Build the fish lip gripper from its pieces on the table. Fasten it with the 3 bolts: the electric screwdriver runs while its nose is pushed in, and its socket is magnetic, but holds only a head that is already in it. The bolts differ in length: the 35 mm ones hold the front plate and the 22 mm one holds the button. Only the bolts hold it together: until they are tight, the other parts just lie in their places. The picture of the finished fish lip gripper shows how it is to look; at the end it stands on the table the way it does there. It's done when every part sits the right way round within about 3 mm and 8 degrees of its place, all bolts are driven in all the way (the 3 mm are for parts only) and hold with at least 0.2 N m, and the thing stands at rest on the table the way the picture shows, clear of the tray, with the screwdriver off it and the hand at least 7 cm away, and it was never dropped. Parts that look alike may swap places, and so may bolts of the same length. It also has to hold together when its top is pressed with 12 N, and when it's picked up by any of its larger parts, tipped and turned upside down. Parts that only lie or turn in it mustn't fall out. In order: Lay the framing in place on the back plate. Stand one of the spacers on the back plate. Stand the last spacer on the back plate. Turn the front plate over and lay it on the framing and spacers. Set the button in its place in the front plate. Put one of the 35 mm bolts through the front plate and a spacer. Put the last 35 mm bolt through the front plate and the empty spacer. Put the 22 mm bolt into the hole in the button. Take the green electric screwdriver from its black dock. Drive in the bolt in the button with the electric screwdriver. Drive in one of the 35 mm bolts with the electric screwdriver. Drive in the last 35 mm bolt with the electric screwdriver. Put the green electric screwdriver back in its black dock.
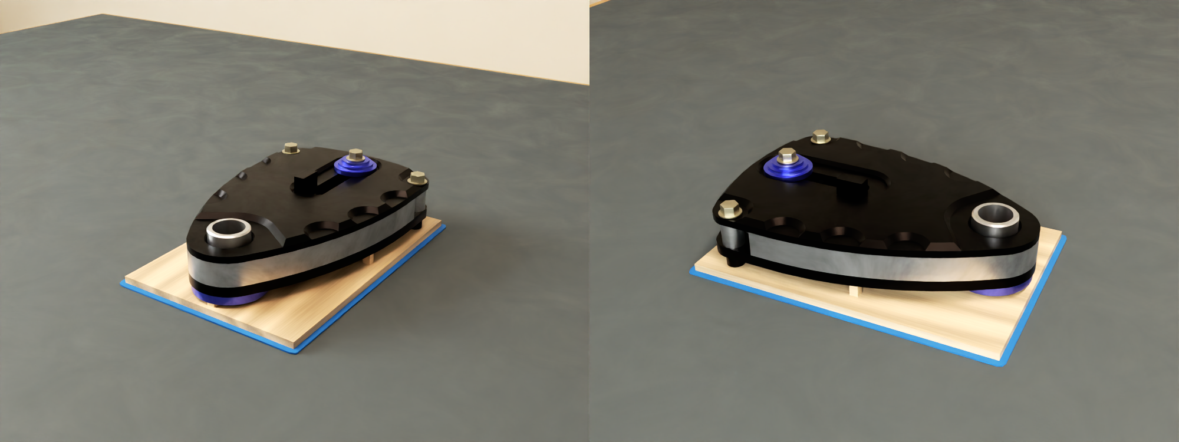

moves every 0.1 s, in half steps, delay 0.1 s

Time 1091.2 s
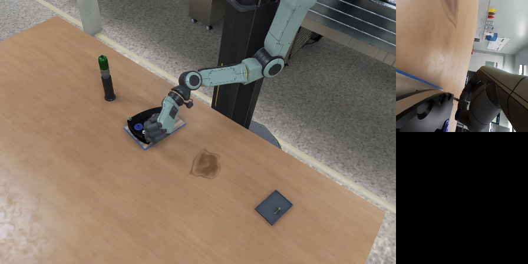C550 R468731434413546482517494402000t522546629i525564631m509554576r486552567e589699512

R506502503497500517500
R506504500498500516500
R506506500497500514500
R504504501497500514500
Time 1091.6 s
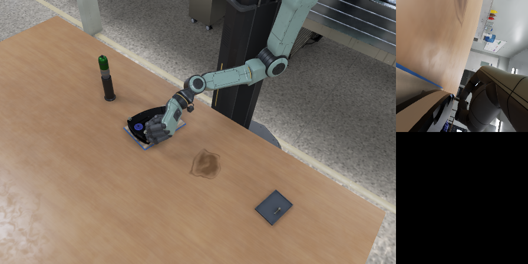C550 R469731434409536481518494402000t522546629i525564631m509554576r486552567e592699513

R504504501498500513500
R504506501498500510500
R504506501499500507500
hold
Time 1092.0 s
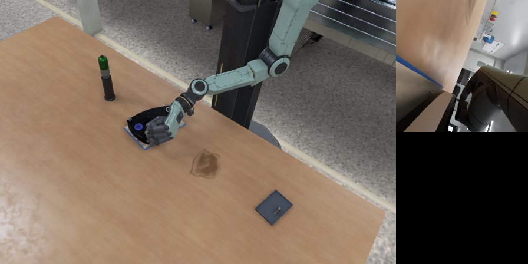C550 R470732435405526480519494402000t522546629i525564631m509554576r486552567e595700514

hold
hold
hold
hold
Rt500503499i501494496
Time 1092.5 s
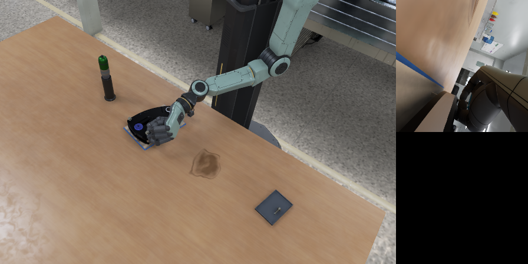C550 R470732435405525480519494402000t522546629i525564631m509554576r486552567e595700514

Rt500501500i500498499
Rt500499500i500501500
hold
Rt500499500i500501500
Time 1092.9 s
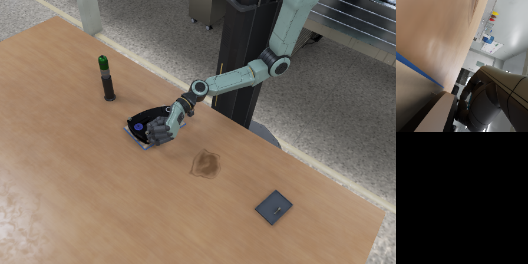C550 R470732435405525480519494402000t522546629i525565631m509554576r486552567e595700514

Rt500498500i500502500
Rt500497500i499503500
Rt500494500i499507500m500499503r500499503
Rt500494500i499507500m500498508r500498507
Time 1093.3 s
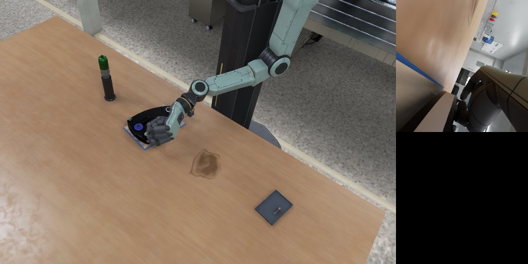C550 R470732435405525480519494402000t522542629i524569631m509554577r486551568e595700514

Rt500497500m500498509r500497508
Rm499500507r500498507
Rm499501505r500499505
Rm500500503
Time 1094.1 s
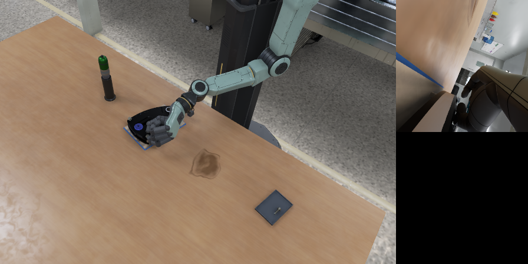C550 R471731435405525480519494402005t522539629i524574631m508552589r486548580e595700514

R517470503500500494500
R517456503502500487500
R513456502503500486500
R508462503503500489500
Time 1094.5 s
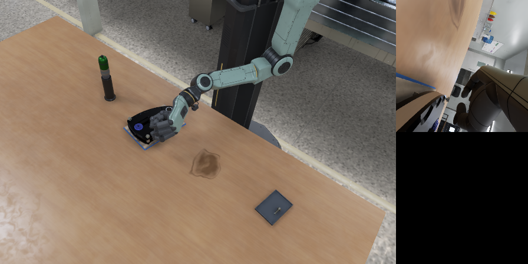C550 R474724435407532481518494402005t522539629i524574631m508552589r486548580e598700515

R504476501501500493500
hold
hold
hold
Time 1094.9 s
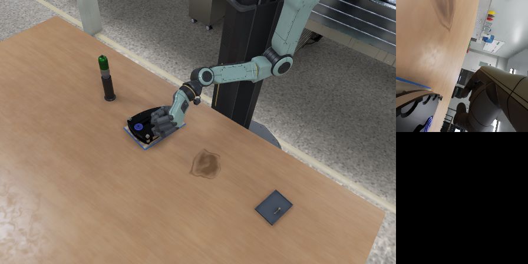C550 R475721436408535481518494402005t522539629i524574631m508552589r486548580e598700515

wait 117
Rt500499500i500501500
R506500497499500496500
R514498492496502490500
R523498486495502483500
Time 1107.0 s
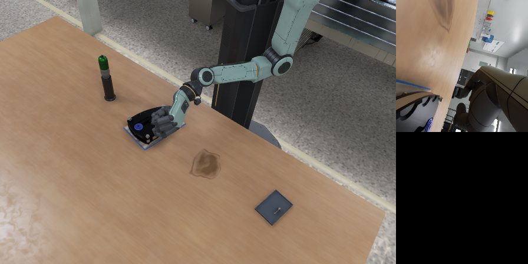C550 R476721435410538481517492402007t522538629i524575631m508552589r486548580e598700515

R531498480492502477500
R538496476488502470500
R544498474486504466500
R546498472486506466500
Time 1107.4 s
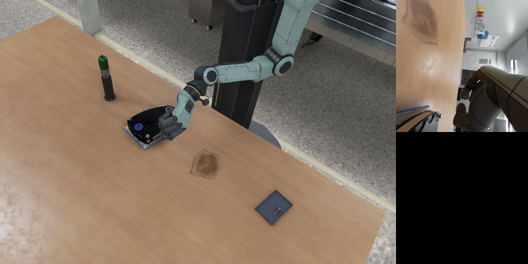C550 R485722430419555479512481403007t522538629i524575631m508552589r486548580e599700516

R544498471489506466500
R541498471492506466500
R540500472492508466500
R543500472492508466500
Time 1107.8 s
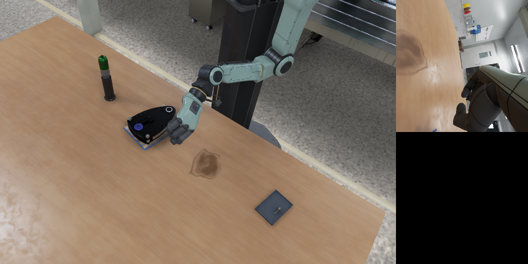C550 R494722425433571479502473404007t522538629i524575631m508552589r486548580e598700515

R543502472492510466500
R543502472493512465500
R543502472495512466500
R541502474496514467500
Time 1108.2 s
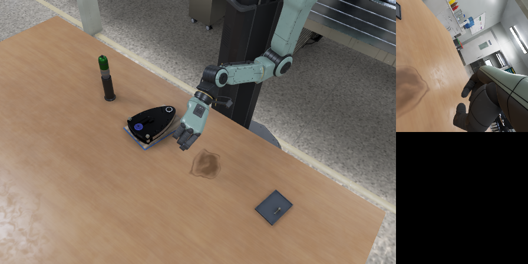C550 R505724418454587481484470406007t522538629i524575631m508552589r486548580e597700514

R540504475497516469500
R540504472497516469500
R541502471497516469500
R541504474499518467500
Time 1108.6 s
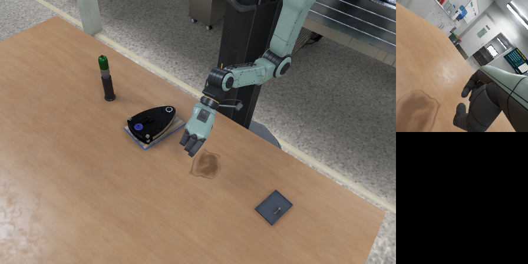C550 R515726413473595484465475410007t522538629i524575631m508552589r486548580e595699511

R541506474499520470500
R540504475500520472500
R540504475502520473500
R538506473502522473500
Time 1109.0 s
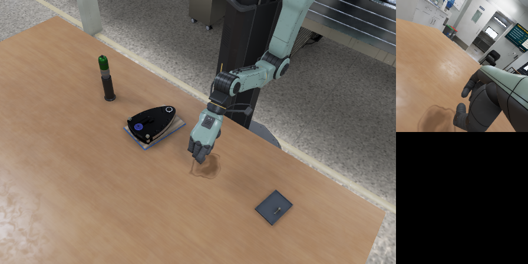C550 R525727407492599487446485417007t522538629i524575631m508552589r486548580e593699508

R540508472502524473500
R541508474503526475500
R541508476503526477500
R540506475504526479500
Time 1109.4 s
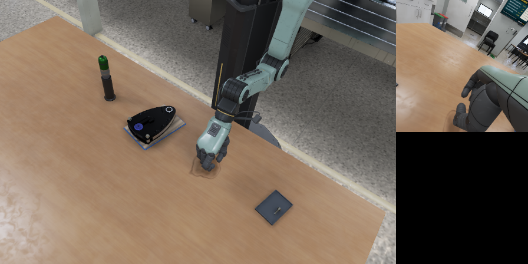C550 R535730402509599489429499429007t522538629i524575631m508552589r486548580e592699504

R538506473504526479500
R540508475503528480500
R541510476504530482500
R543508475506530483500
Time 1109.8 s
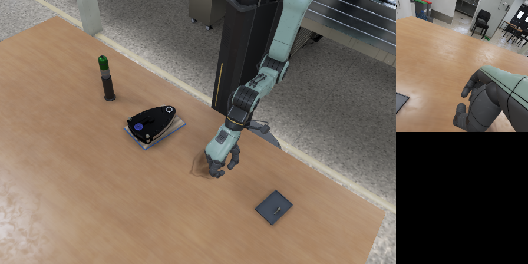C550 R545732397521597489416513447007t522538629i524575631m508552589r486548580e591698499

R543510475506530486500
R544510474506532486500
R547510474506534486500
R547510474506534489500
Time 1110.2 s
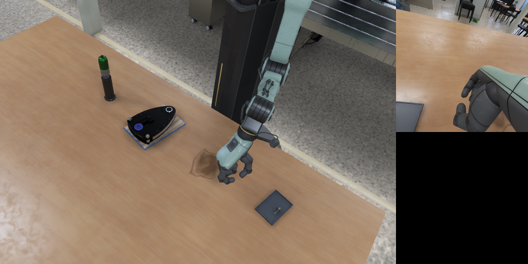C550 R555734392529595487408524470007t522538629i524575631m508552589r486548580e592697493

R544510474506534492500
R543510475506534494500
R543510475506532497500
R544512476507532499500
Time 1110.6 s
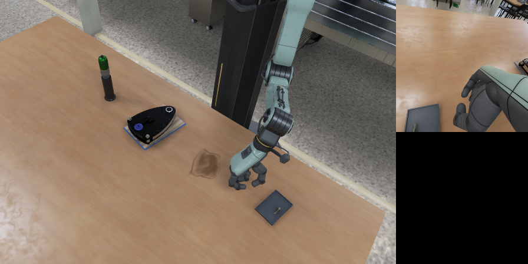C550 R565736386529594484404528496007t522538629i524575631m508552589r486548580e594695486

R545510475507534499500
R545510475510534502500
R543510475511532506500
R538510476514528509500
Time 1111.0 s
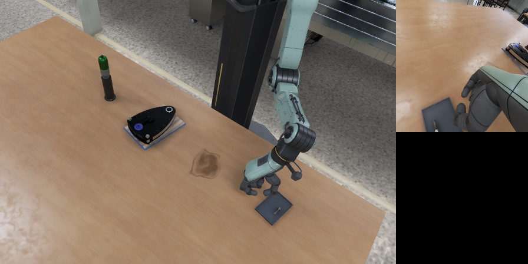C550 R575739381522596483406526523007t522538629i524575631m508552589r486548580e597691475

R538508479517526511500
R540508478517526514500
R538508476517526514500
R534510478515522513500
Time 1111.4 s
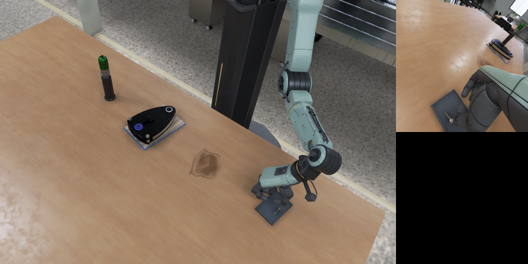C550 R583740377509599492411512544007t522538629i524575631m508552589r486548580e603683460

R530510482514520511500
R523514486511516509500
R518516490508512506500e515466455
R511514494504508504500
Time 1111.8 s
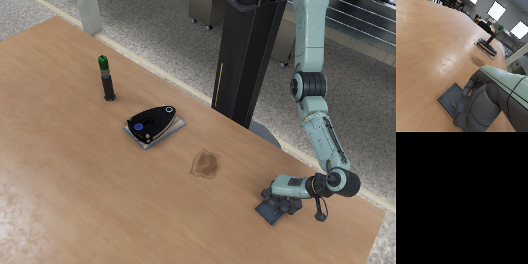C550 R588743375501600501417500556007t522538629i524575631m508552589r486548580e608673447

R506512497
R501508499500500500500
hold
hold
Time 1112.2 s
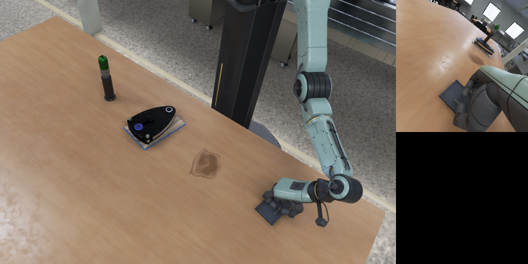C550 R588745374500600501418499557007t522538629i524575631m508552589r486548580e608671445

hold
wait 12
R500502500
R500506500
R500510500
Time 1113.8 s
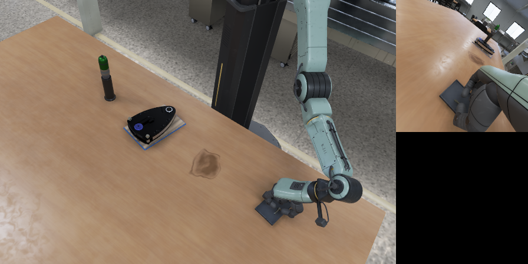C550 R588746374500600501418499557007t522538629i524575631m508552589r486548580e608671445

R501512501
R501514501
R500514503
R499512501
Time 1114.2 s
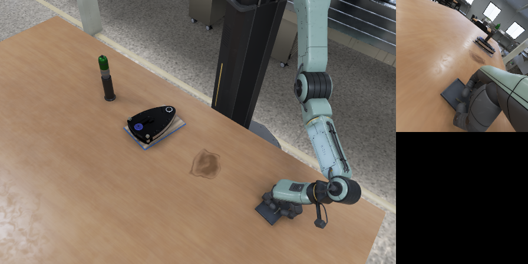C550 R588748374500600501418499557007t522538629i524575631m508552589r486548580e608671444

R500508500
hold
hold
Rt500501501i500498500
Rt501504501i501495500
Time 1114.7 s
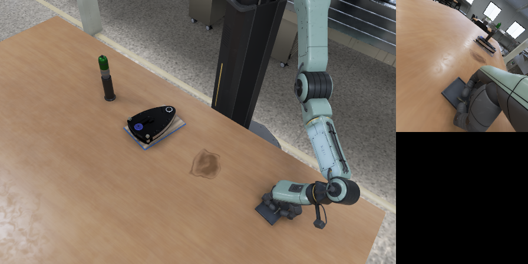C550 R589749374500600501418500557006t522539628i524575631m508552589r486548580e608670444

Ri501495500
Ri500495500
R499504501t500502501i500495500
Ri501495500
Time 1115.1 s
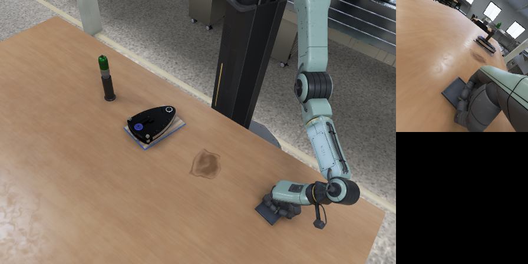C550 R589749374500600501418500557000t522543628i524570631m508552589r486548580e608670444

Rt500503501i501494500
Rt500503500
Rt500499500i500499499
Rt500501498i500497497m500500498r500500498
